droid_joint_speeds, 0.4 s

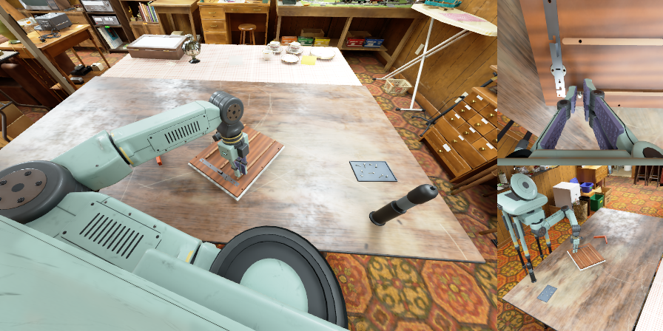R joints -95 100 86 126 72 87 -102, 539 165 807, -7 -13 -99, 95 -33 -3, 11. Torso joints 579. Base. Head 19 53. Camera 226 24 1300, 56 19 -80, 32 -95 0

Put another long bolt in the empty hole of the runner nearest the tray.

[0.01, 0.01, -0.02, 0.00, -0.02, 0.01, -0.01, 0.91, 0.000, 0.000, 0.000, 0.000, 0.00, 0.00]
